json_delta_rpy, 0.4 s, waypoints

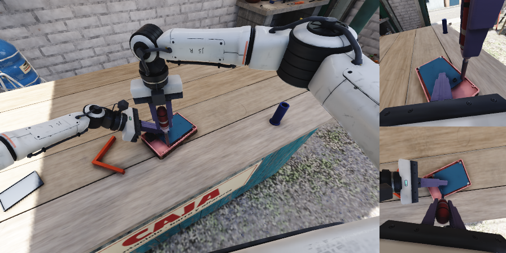R 511 -2 155, 1 -1 -100, 0 -100 1, 30. L 571 1 49, 9 -82 -57, -99 -10 0, 0. Base. Camera 145 -15 555, 64 -13 -76, -20 -98 0

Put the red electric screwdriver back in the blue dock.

{"right": {"position": {"x": -1.4, "y": -0.9, "z": 26.2}, "rotation": {"roll": 0.2, "pitch": 0.4, "yaw": 0.0}, "grip": 0.00}, "left": {"position": {"x": -0.2, "y": 1.0, "z": -3.4}, "rotation": {"roll": 0.5, "pitch": 0.1, "yaw": 0.0}}, "base": {"forward": 0.0, "left": 0.1, "turn_left": 0.0}}
